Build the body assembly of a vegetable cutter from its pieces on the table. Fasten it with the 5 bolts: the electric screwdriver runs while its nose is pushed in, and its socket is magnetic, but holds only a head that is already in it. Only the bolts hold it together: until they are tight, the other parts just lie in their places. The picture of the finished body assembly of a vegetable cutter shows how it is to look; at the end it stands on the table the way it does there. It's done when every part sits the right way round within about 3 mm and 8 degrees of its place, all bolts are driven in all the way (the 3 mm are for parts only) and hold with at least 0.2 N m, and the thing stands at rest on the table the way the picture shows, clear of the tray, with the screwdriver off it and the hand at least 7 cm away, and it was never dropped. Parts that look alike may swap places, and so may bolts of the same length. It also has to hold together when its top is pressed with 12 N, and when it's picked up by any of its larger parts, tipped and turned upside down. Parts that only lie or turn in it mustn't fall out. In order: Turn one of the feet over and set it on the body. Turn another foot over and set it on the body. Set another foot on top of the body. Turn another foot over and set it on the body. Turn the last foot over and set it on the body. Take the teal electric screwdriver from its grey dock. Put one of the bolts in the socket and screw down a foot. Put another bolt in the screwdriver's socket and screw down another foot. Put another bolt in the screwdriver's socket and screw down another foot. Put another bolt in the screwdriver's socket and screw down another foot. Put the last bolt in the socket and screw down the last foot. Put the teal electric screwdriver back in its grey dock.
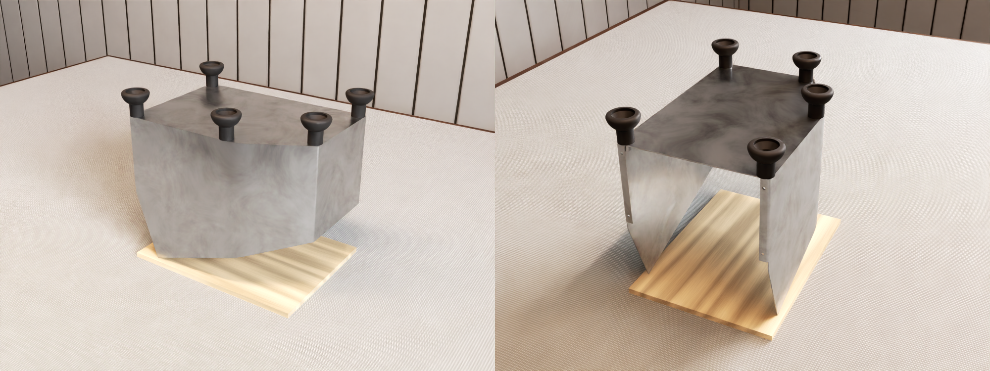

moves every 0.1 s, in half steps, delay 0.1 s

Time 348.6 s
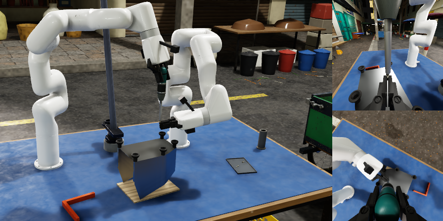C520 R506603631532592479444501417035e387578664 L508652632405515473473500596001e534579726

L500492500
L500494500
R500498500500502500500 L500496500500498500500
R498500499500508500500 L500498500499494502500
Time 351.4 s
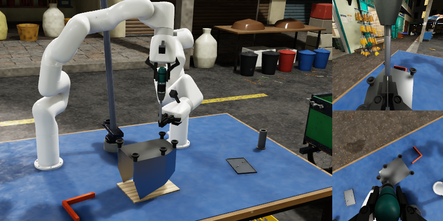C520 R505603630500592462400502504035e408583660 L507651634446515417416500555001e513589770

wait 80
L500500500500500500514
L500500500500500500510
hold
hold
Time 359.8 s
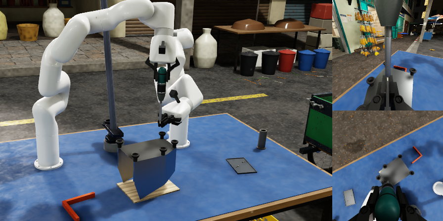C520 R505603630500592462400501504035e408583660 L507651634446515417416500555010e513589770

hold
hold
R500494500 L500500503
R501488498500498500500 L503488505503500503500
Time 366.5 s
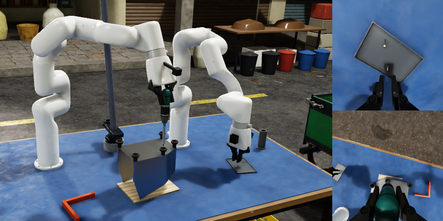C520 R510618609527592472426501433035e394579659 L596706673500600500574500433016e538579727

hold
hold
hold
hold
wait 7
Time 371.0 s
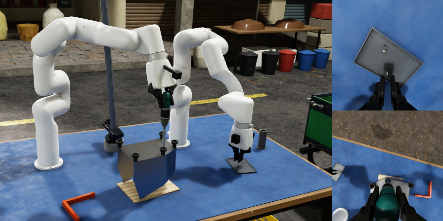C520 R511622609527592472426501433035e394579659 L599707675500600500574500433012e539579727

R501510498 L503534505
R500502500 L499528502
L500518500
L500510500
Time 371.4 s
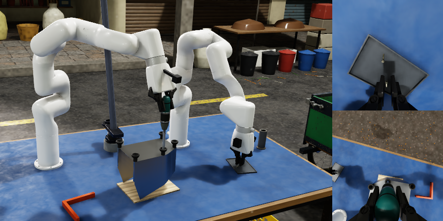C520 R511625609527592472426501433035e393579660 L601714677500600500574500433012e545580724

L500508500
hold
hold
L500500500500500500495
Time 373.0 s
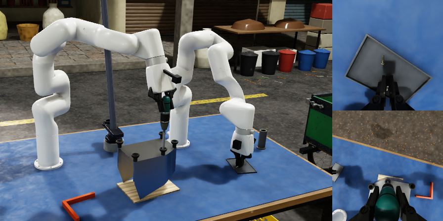C520 R511625609527592472426501433035e393579660 L601715677500600500574500433006e546581723

hold
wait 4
R500502503
R500506503
R500506503
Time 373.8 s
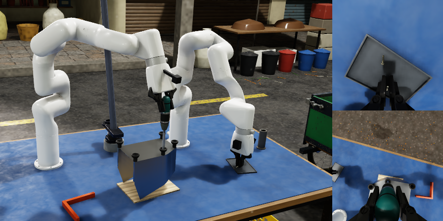C520 R511626609527592472426501433035e393579660 L601715677500600500574500433006e546581723

hold
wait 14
R498502499 L501496498
R498504499 L504496501
R498506499 L510496503
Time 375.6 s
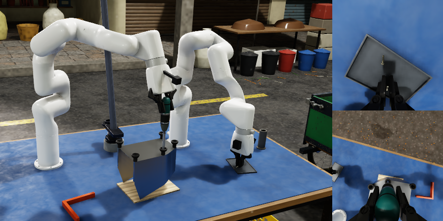C520 R511626609527592472426501433035e393579660 L601715677500600500574500433006e546581723

R500502500 L512500510
R500502500 L514500511
R500502500 L512500510
R500502503 L508500506
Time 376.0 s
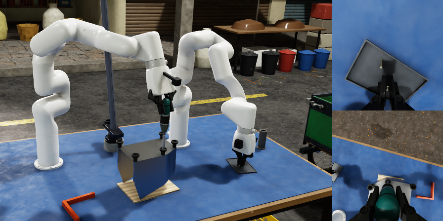C520 R511627609527592472426501433035e393579660 L604715679500600500574500433006e546581723

L503500503500500500506
R497500503
R496502499
R498502496
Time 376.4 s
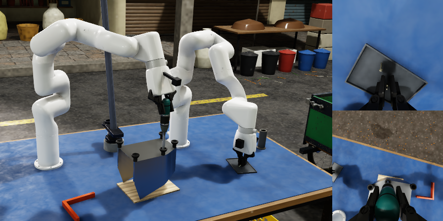C520 R511628609527592472426501433035e393579660 L605715679500600500574500433013e547581723

R502502494 L497498497
R504500501 L493494492
R502500504 L487490487
R498500506497500500500 L484490482
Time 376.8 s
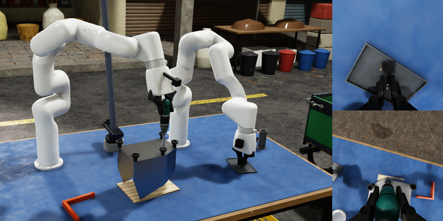C520 R511628609526593473426501433035e393579659 L604714679500600500574500433012e546581724

R496500502 L483492483
R498500496 L484494485
R502500494 L487496487
R504500498
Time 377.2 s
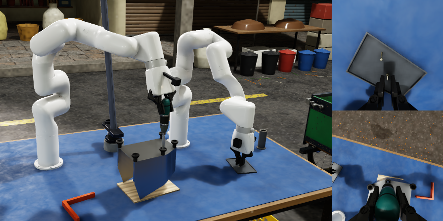C520 R510628609527592472426501433035e393579660 L601713676500600500574500433012e544580724

R502500504
R499500504 L500500500
R496500502
R498500496
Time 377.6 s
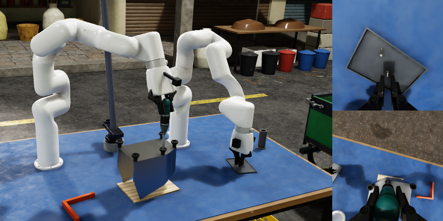C520 R511628609526592472426500433035e393579660 L600712675500600500574500433012e544580724

R499500494
R504500498
hold
hold
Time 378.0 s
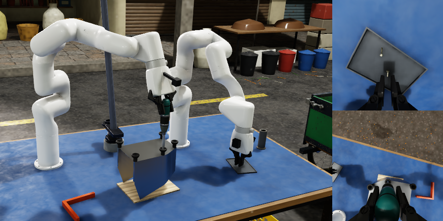C520 R511628609526592473426501433035e393579660 L600712675500600500574500433012e544580724

R500500500
hold
R498500499
hold
hold
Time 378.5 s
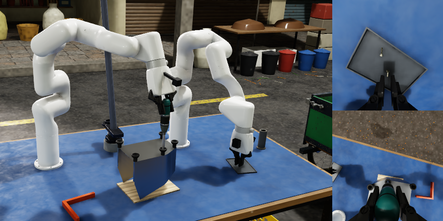C520 R511628609526592472426501433035e394579660 L600712675500600500574500433012e544580724

hold
R500500500
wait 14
L500500500500500500497
L500502500500502500500
L500504500500506500507
L500506500500510500500
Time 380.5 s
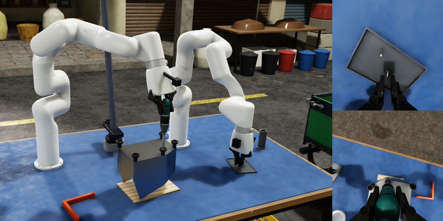C520 R511628609526592472426501433035e393579660 L600712675500600500574500432012e544580724

L500506500500510500500
L500508500500508500500
L500510500500506500500
L499512502
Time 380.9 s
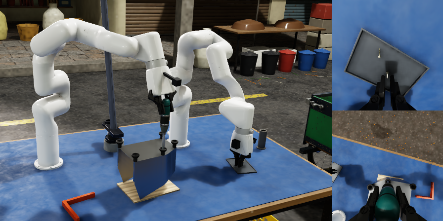C520 R511628609526592472426501433035e393579660 L600714675500600500569500428009e545580723

L500510503
L500506503
hold
L500504500500500500495
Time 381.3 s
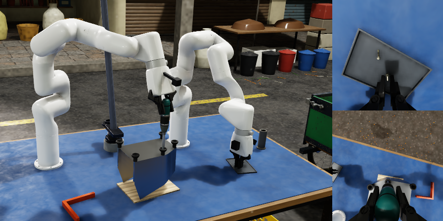C520 R511628609526592472426501433035e393579660 L600715675500600500568500427009e546581722

L500504500500500500495
L500504500500500500495
L500504500500500500492
L500498500
hold
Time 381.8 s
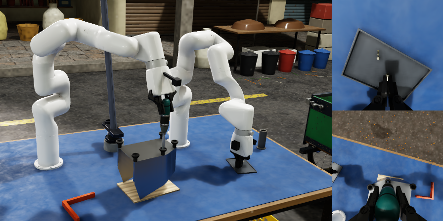C520 R511628609526592472426501433035e393579660 L600715675500600500568500427002e546581722

L500504500
hold
hold
hold
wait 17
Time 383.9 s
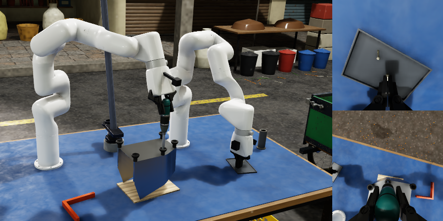C520 R511628609526592472426501433035e393579660 L600715675500600500568500427001e546581722

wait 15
L500502500
L500498500
L500486500500504500500
L500470500499512502500
L501450498495524503500
L498434499492536507500
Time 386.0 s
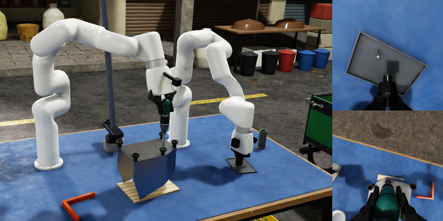C520 R511628609526592472426501433035e393579660 L600712675500600499564500423001e544580724

L498420499491544505500
L496418499489546507500
L491422498489546507500
L482428493489548507500
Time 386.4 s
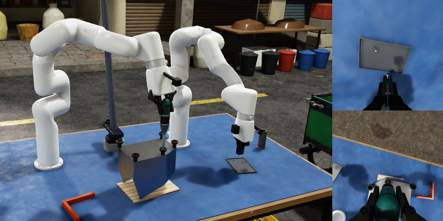C520 R511628609526592472426501433035e393579660 L599696675495600493538495407001e533578732

L473442491489546507500
L472446490486546504500
L468452489486546504500
L462460487485548503500
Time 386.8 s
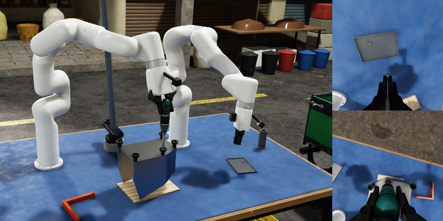C520 R511628609526592472426501433035e393579660 L594684673488598487506488401001e525578738

L457466486486546502500
L456470488484544500500e471506526
L456470488483544502500
L455472489482546501500
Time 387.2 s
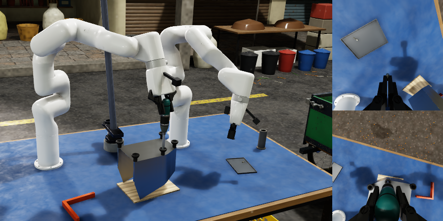C520 R511628609526592472426501433035e393579660 L584676670482596480470476408001e518580746

L453470488482546501500
L453472488481544498500
L454468486481544498500
L456470488481544498500
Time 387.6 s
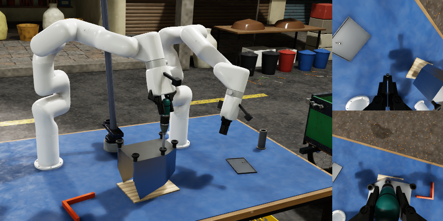C520 R511628609526592472426501433035e393579660 L576671668477594475446466423001e515581751

L454468486478544498500
L456470488477542497500
L454468486478544495500
L456468488478542495500
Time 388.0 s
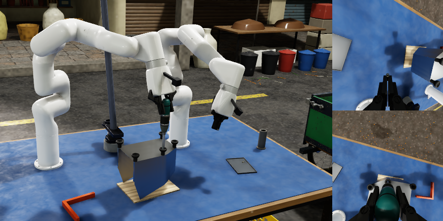C520 R511628609526592472426501433035e393579660 L566664665471591469424459450001e513584759

L456470488477540494500
L456472488475540493500
L456470488475542493500
L458470489475540493500
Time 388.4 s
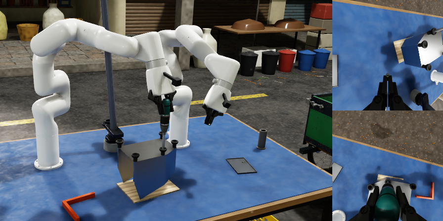C520 R511628609526592472426501433035e393579660 L557658663466587464411457482001e512587767

L458470489473538491500
L456470488473538491500
L454470486475538490500
L456470485473538489500
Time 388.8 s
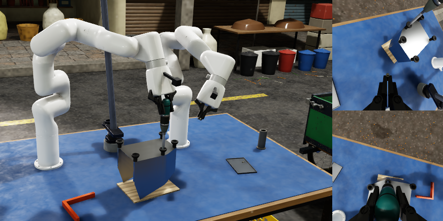C520 R511628609526592472426501433035e393579660 L548652660460582459408463515001e514591774

L453472485472538490500
L451474484470538489500
L447478483472536487500
L441484478470536486500
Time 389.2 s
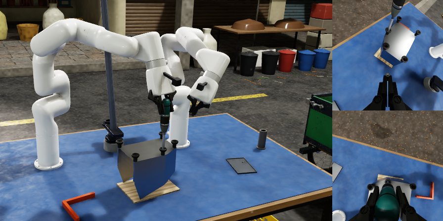C520 R511628609526592472426501433035e393579660 L538646657455577454414477545001e518594780

L437498470470534486500e527506511
L427516457470532489500
L425534447476522491500
L428556439487512494500
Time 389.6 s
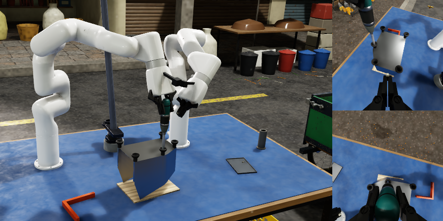C520 R511628609526592472426501433035e393579660 L525647650451572451426495567001e524595782

L434568439494504498500
L441576442497500500500
L451576450
L465568461
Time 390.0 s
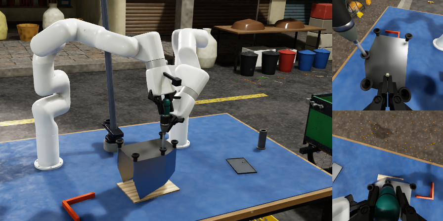C520 R511628609526592472426501433035e393579660 L511660638450571450429499571001e533586769

L479554472
L490536484
L495520493
L495510496
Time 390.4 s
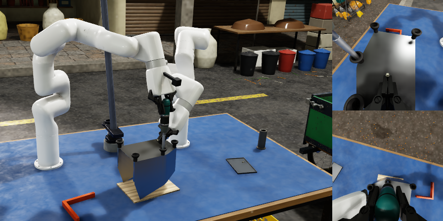C520 R511628609526592472426501433035e393579660 L507670633450570449429500570001e536581754

L497510497
hold
hold
hold
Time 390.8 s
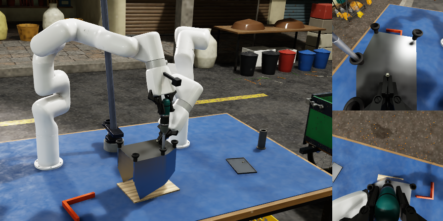C520 R511628609526592472426501433035e393579660 L507670632450570449429500570001e536580753

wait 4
R500504500
R500506500
R500510500
hold
R500510500
R500510500
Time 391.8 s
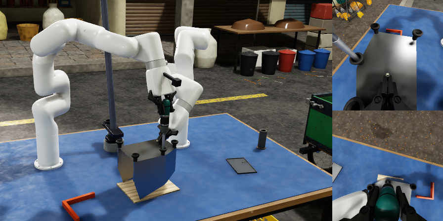C520 R511628609526592472426501433035e393579660 L507670632450570449428500570001e536580753

R500512500
hold
hold
hold
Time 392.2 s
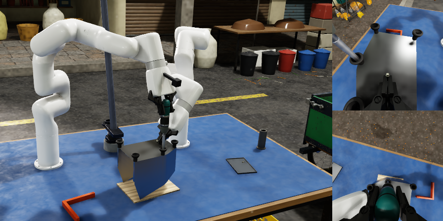C520 R511628609526592472426501433035e393579660 L507670632450570449428500570001e536580753

hold
hold
hold
R501512498
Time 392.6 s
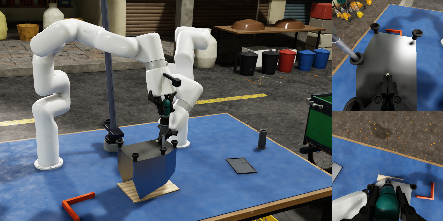C520 R511629609526592472426501433035e393579660 L507670632450570449428500570001e536580753

hold
hold
hold
R500512500
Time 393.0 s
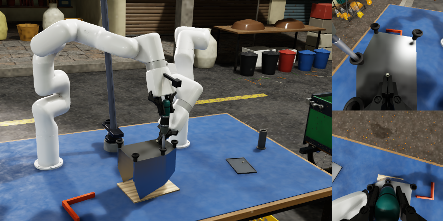C520 R511629609526592472426501433035e393579660 L507670632450570449428500570001e536580753

hold
hold
hold
hold
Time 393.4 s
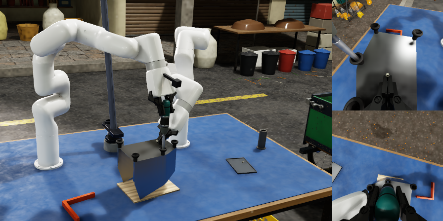C520 R511629609526592472426501433035e393579660 L507670632450570449428500570001e536580753

R500512500
hold
R500512500
hold
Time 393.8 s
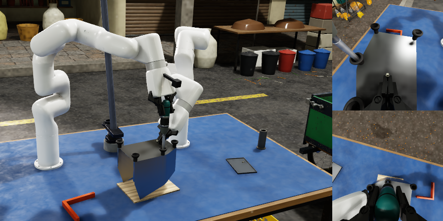C520 R511629609526592472426501433035e393579660 L507670632450570449428500570001e536580753

R501514498
hold
hold
hold
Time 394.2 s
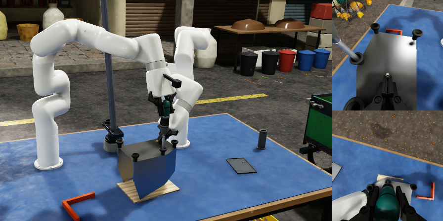C520 R511629609526592472426500433035e393579660 L507670632450570449428500570001e536580753

hold
R500512500
hold
hold
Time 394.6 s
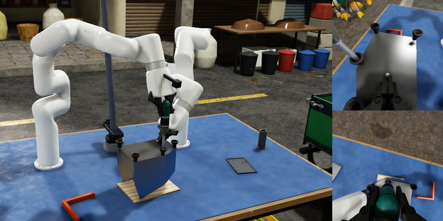C520 R511629609526592472426501433035e393579660 L507670632450570449428500570001e536580753

R500514500
hold
hold
hold
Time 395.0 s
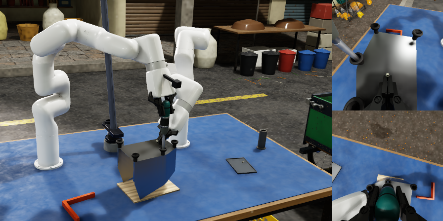C520 R511630609526592472426501433035e393579660 L507670632450570449428500570001e536580753

hold
hold
hold
R500514500
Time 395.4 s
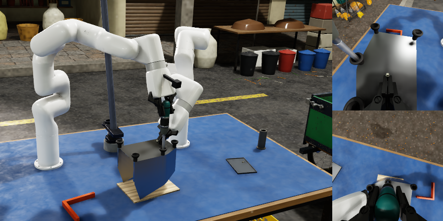C520 R511630609526592472426501433035e393579660 L507670632450570449428500570001e536580753

hold
hold
hold
hold
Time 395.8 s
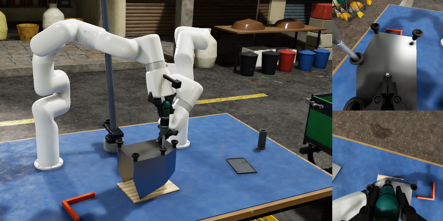C520 R511630609526592472426501433035e393579660 L507670632450570449428500570001e536580753

hold
hold
hold
R501514498
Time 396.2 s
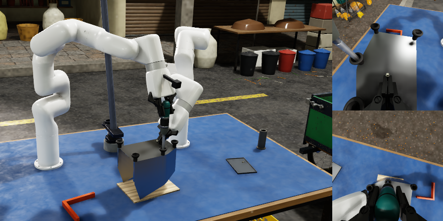C520 R511630609526592472426501433035e393579660 L507670632450570449428500570001e536580753

hold
hold
hold
hold
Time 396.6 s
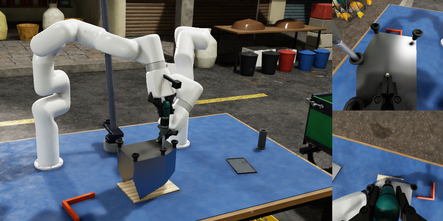C520 R511630609526592472426501433035e393579660 L507670632450570449428500570001e536580753

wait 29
R500508500
R500500500
R500494500
R500492500
